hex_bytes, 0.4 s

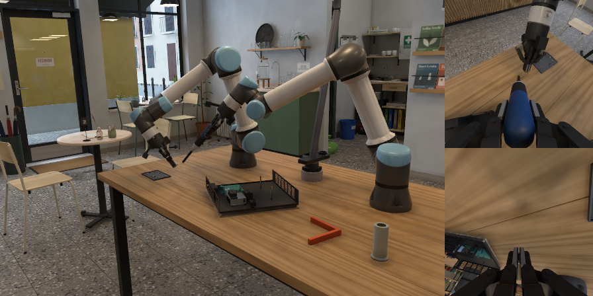R -252 464 1754, 54 83 -10, -16 22 96, 2. L -70 309 1693, -65 75 12, 2 -14 99, 32. Camera 567, -1 22 97, 100 3 0

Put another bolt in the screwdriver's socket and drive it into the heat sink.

74969484E85D6B7C5DFFF7FF7FF7FF7FB8107FDFFF
